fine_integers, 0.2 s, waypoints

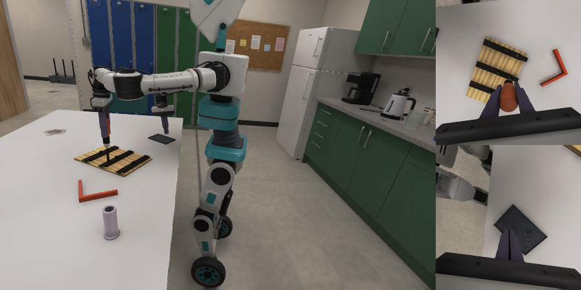R 385 -158 53, -16 -2 -99, 95 27 -16, 2. L 512 258 171, 0 0 -100, -32 95 0, 35. Base. Camera -106 1123 578, 11 -91 -40, -98 -16 11
38515,-15764,5266,-18177,-24129,1761,168,51229,25769,17117,5070,-30970,-66,3483,0,0,0

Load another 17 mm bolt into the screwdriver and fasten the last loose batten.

38624,-14307,6589,-15903,-22380,775,0,51236,25841,16479,5062,-31010,-59,2523,2,4,2
